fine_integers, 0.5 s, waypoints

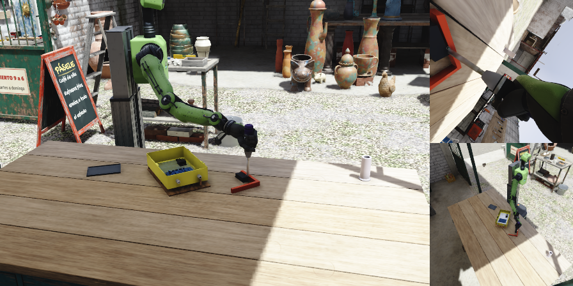R 579 -764 933, 20 -97 -13, 97 22 -13, 0, tips 36 62 103, 19 35 71, 5 34 71, -9 30 66. Base. Camera 544 -2386 1590, -6 93 -37, 100 6 -3
57887,-76412,93331,10604,14953,-10983,0,3577,6225,10308,1929,3474,7126,540,3429,7087,-902,2993,6585,0,0,0

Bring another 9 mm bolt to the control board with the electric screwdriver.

57847,-76607,95443,10721,14791,-11049,0,3418,6568,10185,2172,4635,5743,644,4253,5515,-902,4194,5387,4,0,1
